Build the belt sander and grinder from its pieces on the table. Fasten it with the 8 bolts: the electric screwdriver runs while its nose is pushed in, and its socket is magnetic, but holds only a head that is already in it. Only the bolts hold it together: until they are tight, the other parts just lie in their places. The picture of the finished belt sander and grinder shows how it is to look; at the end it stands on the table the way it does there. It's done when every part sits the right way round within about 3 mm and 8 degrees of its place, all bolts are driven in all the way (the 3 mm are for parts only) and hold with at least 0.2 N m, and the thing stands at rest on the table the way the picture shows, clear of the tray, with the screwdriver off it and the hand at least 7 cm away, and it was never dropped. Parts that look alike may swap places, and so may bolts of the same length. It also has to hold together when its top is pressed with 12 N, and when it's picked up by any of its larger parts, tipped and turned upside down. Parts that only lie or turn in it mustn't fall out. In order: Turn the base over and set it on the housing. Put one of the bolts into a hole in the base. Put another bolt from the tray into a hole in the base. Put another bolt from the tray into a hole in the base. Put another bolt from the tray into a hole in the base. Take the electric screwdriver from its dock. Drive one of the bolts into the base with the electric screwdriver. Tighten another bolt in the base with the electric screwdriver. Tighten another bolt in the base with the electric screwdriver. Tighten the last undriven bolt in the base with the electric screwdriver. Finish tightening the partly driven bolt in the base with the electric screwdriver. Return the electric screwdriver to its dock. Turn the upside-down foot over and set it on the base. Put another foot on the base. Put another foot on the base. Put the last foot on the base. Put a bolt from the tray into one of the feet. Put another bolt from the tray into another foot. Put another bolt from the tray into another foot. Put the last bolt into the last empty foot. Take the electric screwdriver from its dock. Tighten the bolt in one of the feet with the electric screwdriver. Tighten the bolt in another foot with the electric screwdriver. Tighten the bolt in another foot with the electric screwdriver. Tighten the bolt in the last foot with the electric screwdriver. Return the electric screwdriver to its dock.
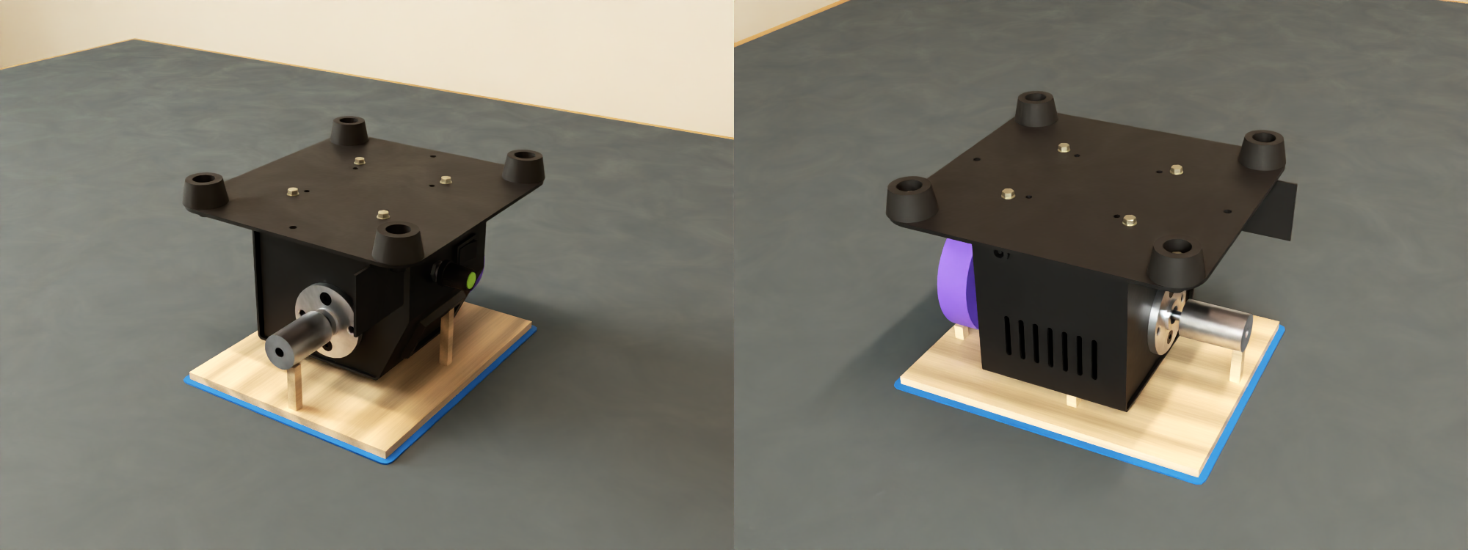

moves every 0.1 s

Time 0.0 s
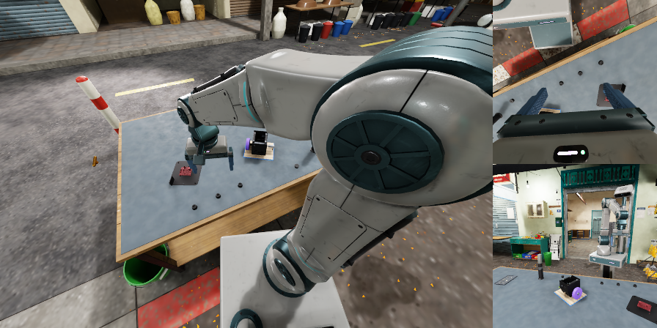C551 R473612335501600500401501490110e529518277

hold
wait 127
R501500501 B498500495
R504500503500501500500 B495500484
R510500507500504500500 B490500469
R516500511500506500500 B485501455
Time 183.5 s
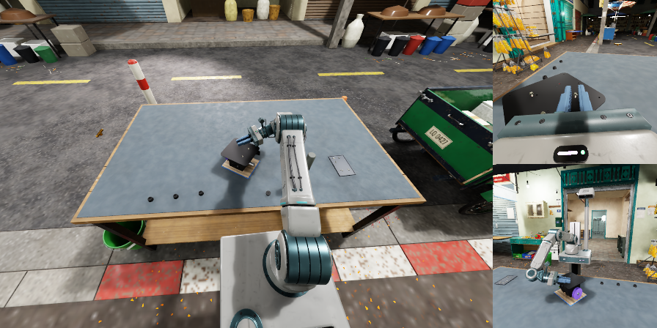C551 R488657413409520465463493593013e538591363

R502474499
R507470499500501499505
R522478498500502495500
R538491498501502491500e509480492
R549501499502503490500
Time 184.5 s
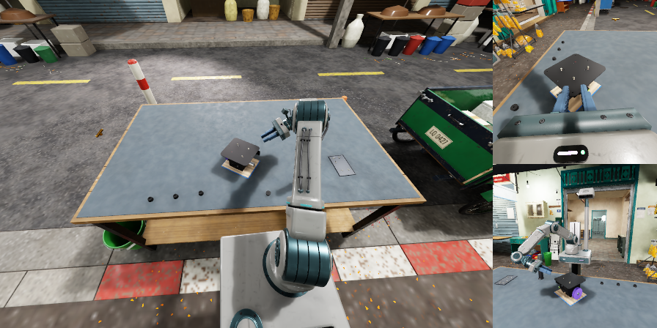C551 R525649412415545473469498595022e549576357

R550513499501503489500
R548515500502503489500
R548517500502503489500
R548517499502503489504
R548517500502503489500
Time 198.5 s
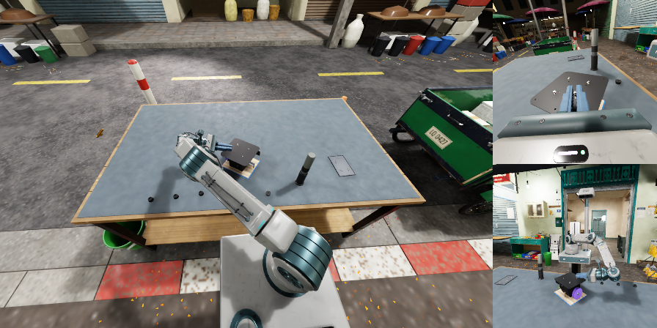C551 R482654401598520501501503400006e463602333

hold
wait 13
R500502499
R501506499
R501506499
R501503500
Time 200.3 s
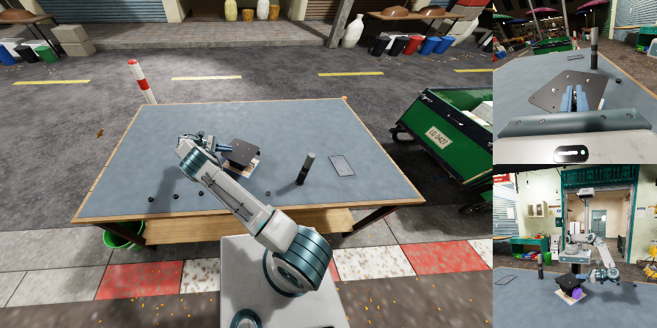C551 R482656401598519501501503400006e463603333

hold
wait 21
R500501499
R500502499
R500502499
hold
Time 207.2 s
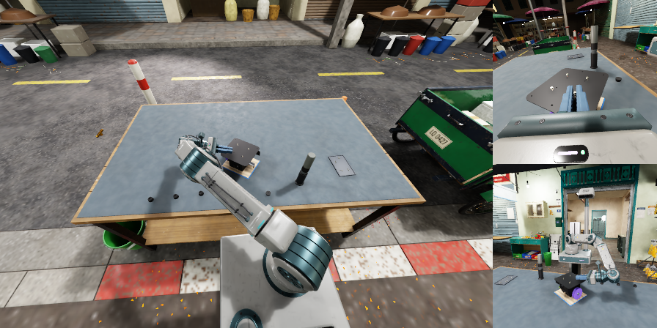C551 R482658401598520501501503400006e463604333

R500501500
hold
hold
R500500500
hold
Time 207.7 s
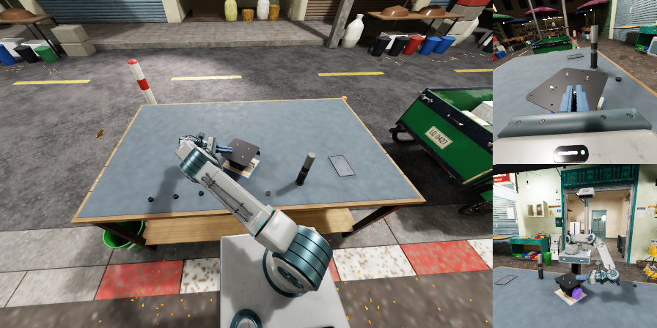C551 R482658401598520501501503400006e463604333

hold
hold
hold
hold
hold
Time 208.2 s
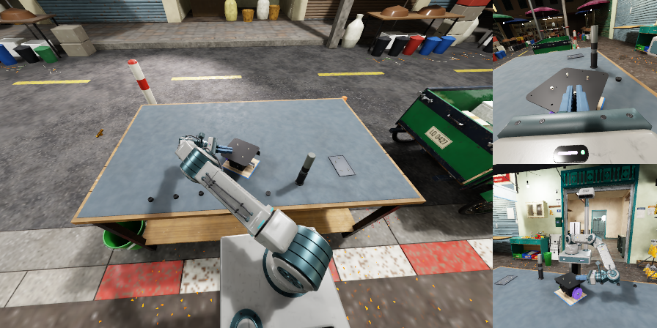C551 R482658401598520501501503400006e463604333

hold
hold
hold
hold
R500500500500500500514
R500500500500500500507
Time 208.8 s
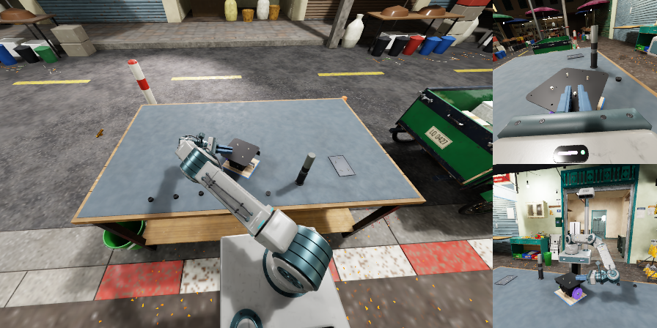C551 R482658401598520501501503400015e463604333

hold
hold
hold
hold
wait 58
R500496500
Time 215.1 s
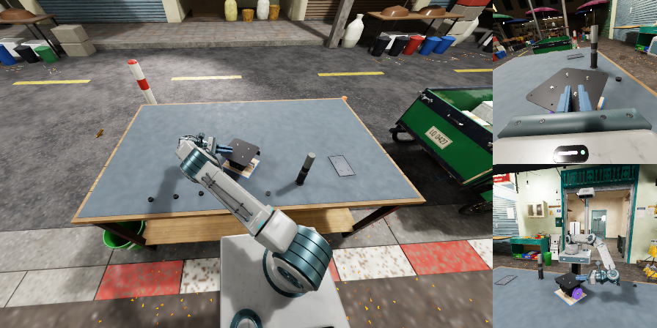C551 R482658401598520501501503400013e463604333

R501488500
R505481499500500502505
R512477497500499505500
R522478494499499510508
R532481490498498515500
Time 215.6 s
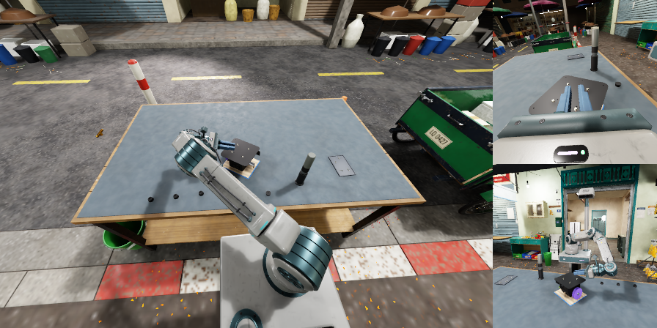C551 R487649399596527502501502400013e465589331

R540485487498498518513
R543487486498498519500
R544488485498498519505
R543488484498498519500
R542488484498498520506
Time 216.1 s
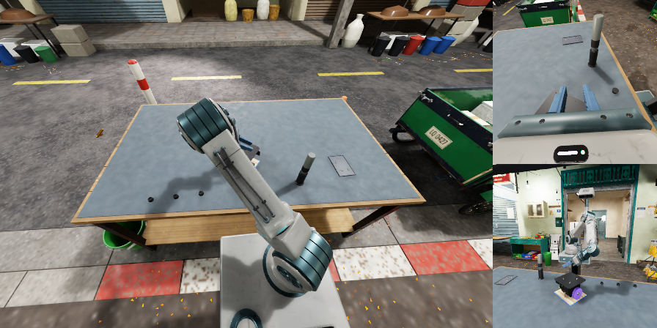C551 R509643392582557504505500400031e481555323

R543489486498498520500
R545488486498498519505
R545486486498498519500
R543485486498498519506
R542487485498498519500
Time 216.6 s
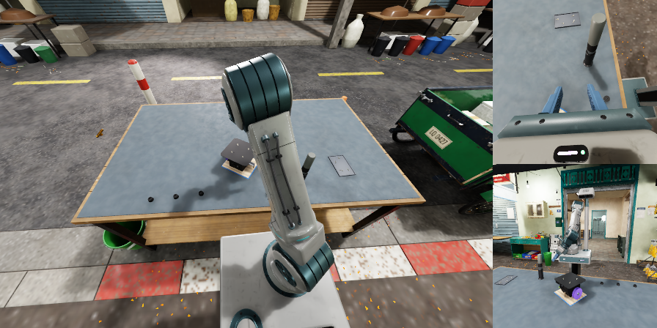C551 R532636385557582505510499400048e507533314

R543489484498498519505
R546489485498498520500
R545490487498498519505
R541492488498498518500
R535494488498498516504
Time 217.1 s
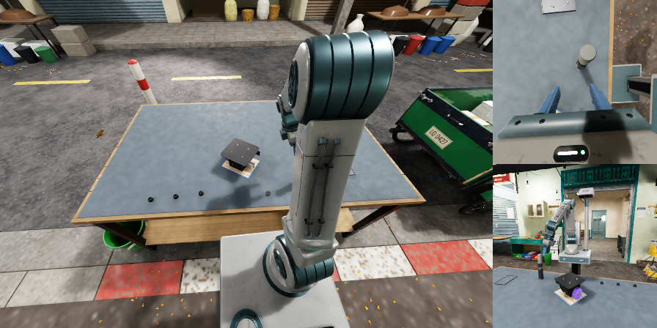C551 R555631377525597503514499401058e529524304

R533496489499498514500
R529497490499498513500
R523498491499498511500
R518500493499499509504
R514501495499499506500
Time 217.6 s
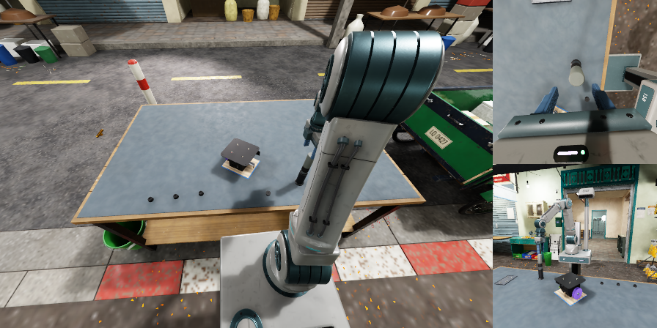C551 R569629372503600502517501401066e538523302

R509500497499499504500
R504500499
hold
R500500500
hold
hold
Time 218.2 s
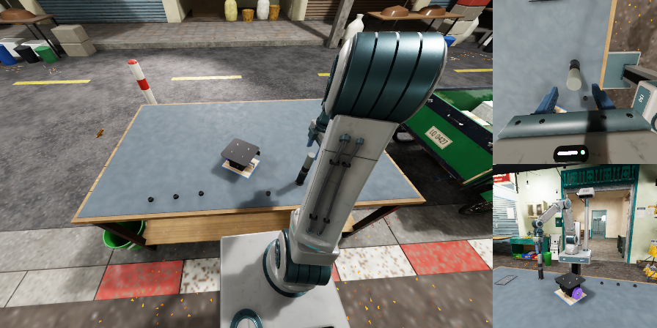C551 R571629371499600501517501402066e540524303

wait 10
R500501500
R502509501
R503517502500500500495
R503525502
R503529500500500500489
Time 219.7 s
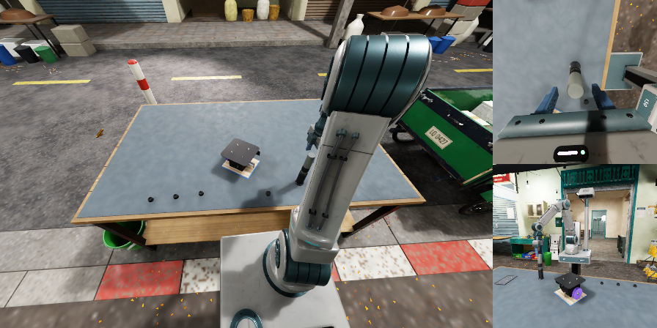C551 R572637372499600501517501402066e541525307

R501529499
R499526500500500500486
R499520500
R500515500
R500508500
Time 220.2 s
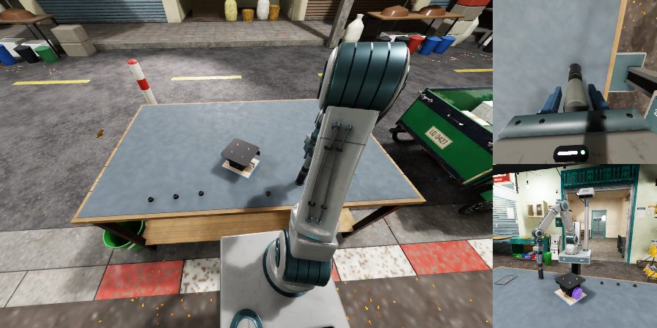C551 R572649372499600501517501402052e542529315

hold
R500500500
hold
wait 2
R500500500500500500460
R500500500500500500460
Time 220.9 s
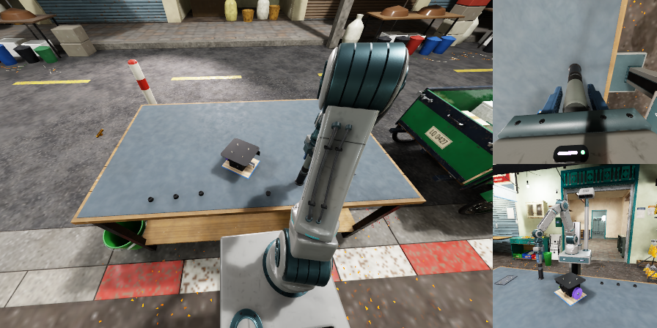C551 R572649372499600501517501402037e543529315

R500500500500500500460
R500500500500500500490
R500500500500500500490
R500500500500500500490
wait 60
R500499500
R500493500
R500483500
R500471500
R501462500
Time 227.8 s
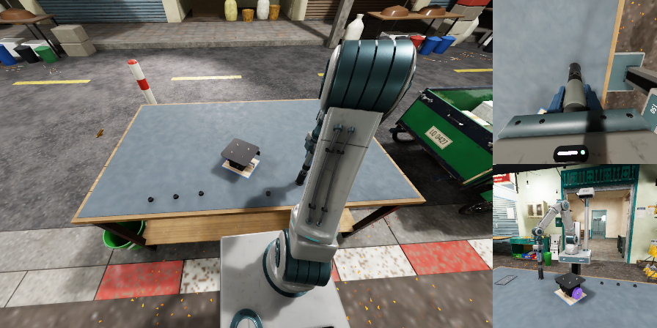C551 R572643371499600500517501402036e542527311

R501455500
R499450500
R489452504501497500500
R477458509500492500500
R464471514500487500500
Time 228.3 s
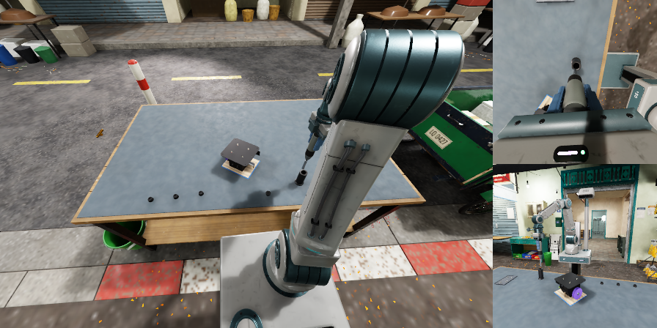C551 R568619373499600501523501403036e539522299

R456482517500484500500
R452489518500482500500
R453491517500482501500
R456494517500482501500
R459496516500483500500e488503510
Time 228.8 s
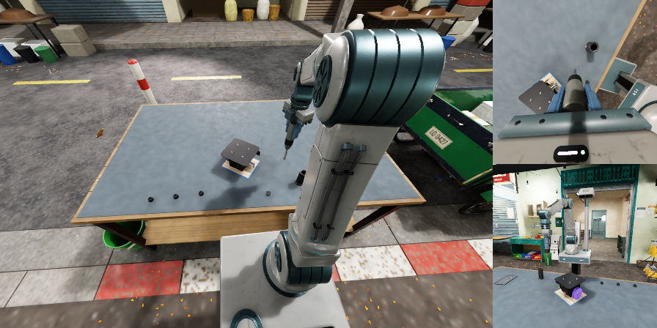C551 R544613382499600500552501414036e535523300

R462498515501485500500
R465500515501487500500
R471501513500489500500
R474500512500490500500
R479500509500492501500
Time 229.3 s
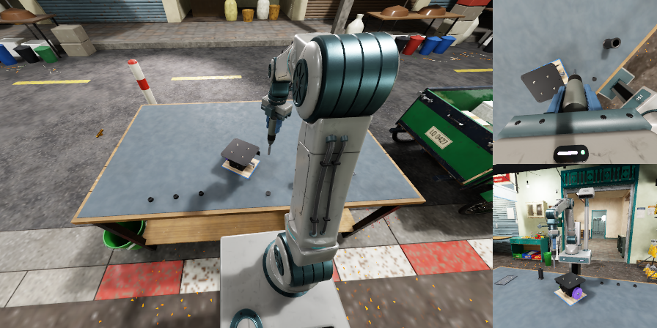C551 R527613389499600500570501429036e530525306

R485501506500494501500
R492501503500497500500
hold
hold
hold
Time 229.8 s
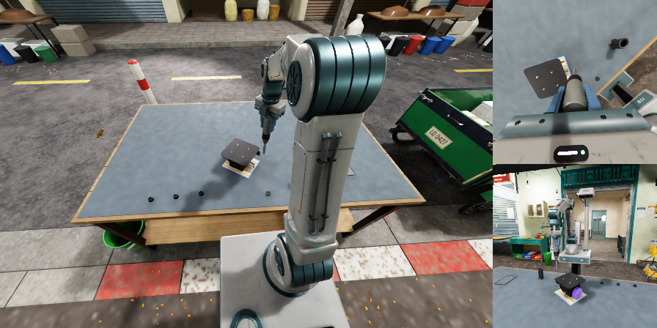C551 R522614391499600500574501433036e529526308

hold
hold
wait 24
R497499502
R491499505
R484500509
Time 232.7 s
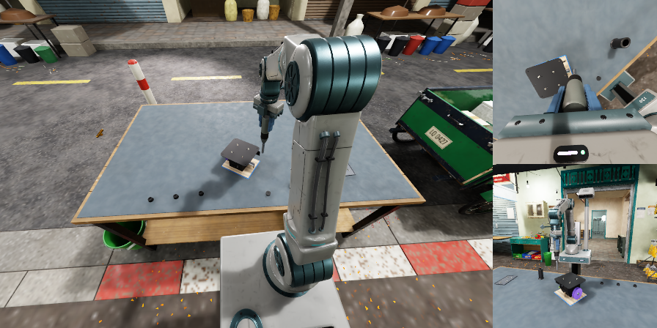C551 R520614392499600500574501433036e528526309

R478501513
R474502515500500501500
R472501516
R473501515
R476501513
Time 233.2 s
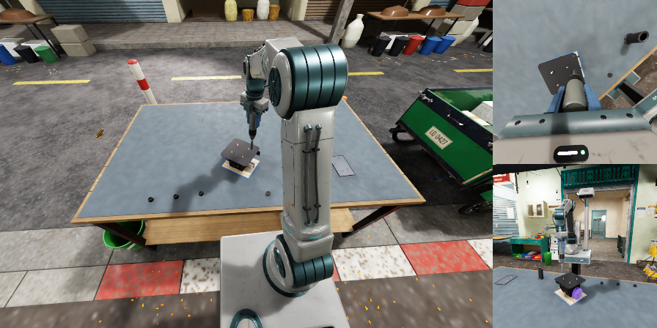C551 R506615400498600500574501433036e524531317

R480503511
R485504508500500501500
R490506505
R495506502
R498505500
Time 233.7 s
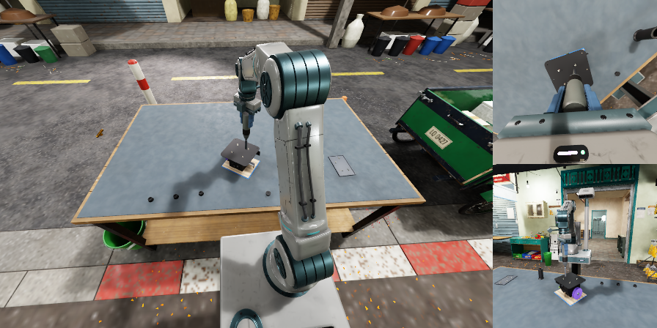C551 R500619403498600500574502433036e521534321

R500502499
hold
hold
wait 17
R501499501
R503498502
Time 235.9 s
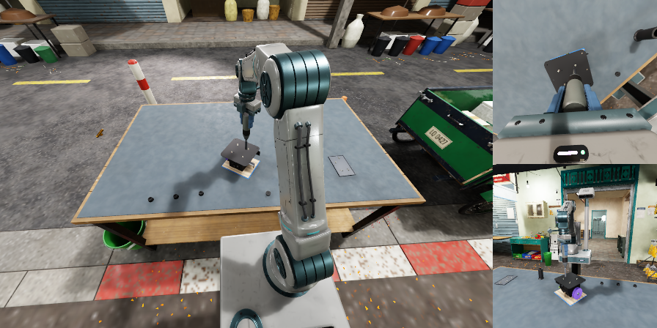C551 R501619404498600500574502433036e521534322

R504498503
R505499503
R505500503
R504500504
R504499503
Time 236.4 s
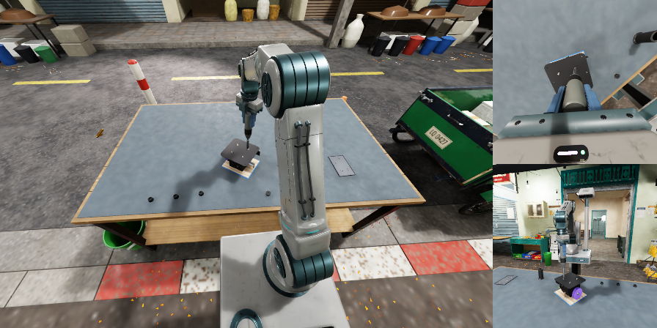C551 R503619405498600500574502433036e521535323

R503499502
R502499501
R501499501
hold
R500499500
R500500500
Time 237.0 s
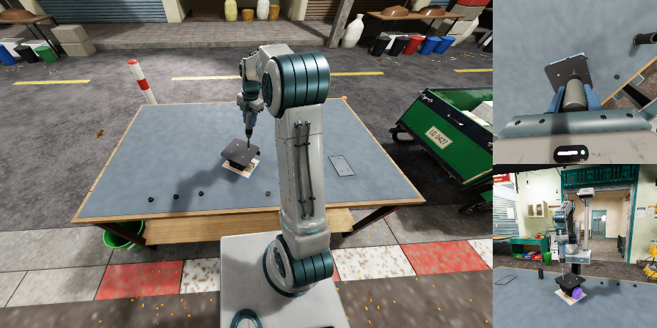C551 R504620406498600500574502433036e521535324

hold
R501500499
R501500499
R501500499
R501501500
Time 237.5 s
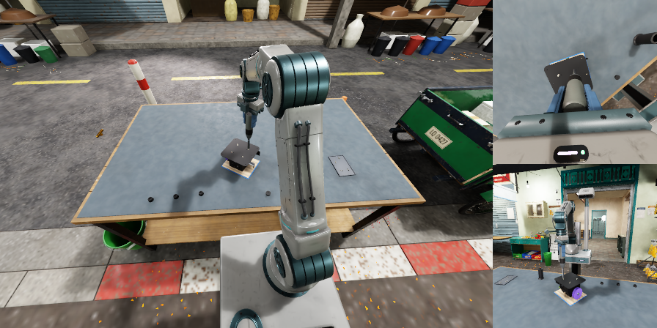C551 R504620406498600500574502433036e522535324

hold
R500501499
hold
R500499500
hold
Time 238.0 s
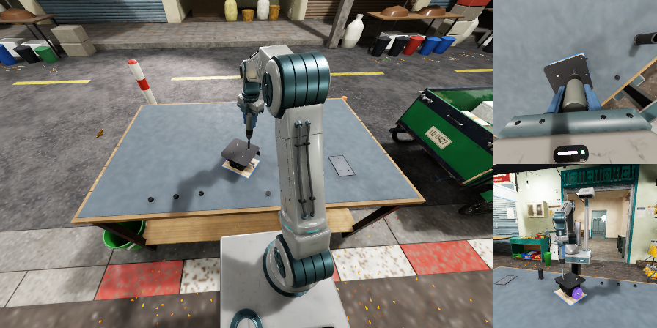C551 R504621406498600500574502433036e522535324

hold
hold
hold
hold
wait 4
R500499499
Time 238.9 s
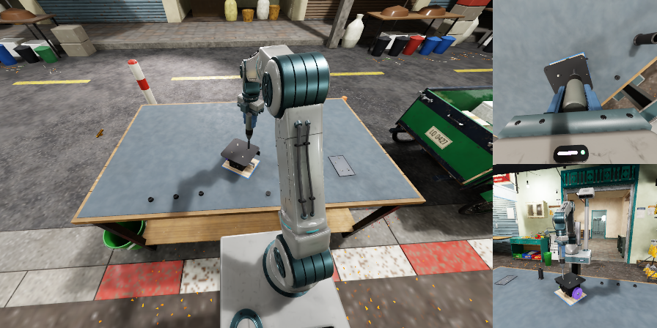C551 R504621406497600500574502433036e522535324

hold
R499499499
R499499499
R498499499
R499499499
